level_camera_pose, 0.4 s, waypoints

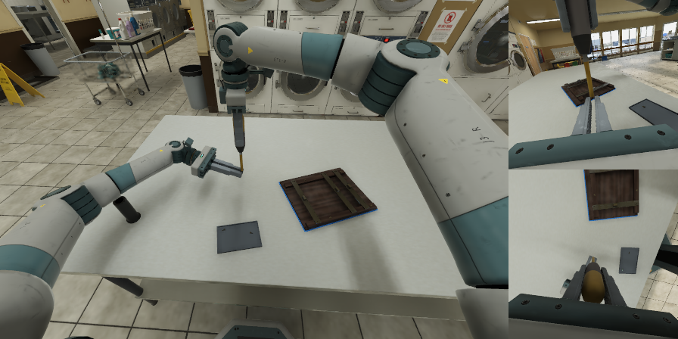R -47 346 500, 0 100 0, 5 0 -100, 35. L -56 504 501, 95 21 -23, -23 0 -97, 9. Base. Camera 618, 0 70 72, 100 0 0
R488587375500600500505500400035 L486626375595521477477500403009 B500500500

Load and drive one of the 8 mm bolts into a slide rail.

R488586375500600500505500400025 L485626376595521477477500403010
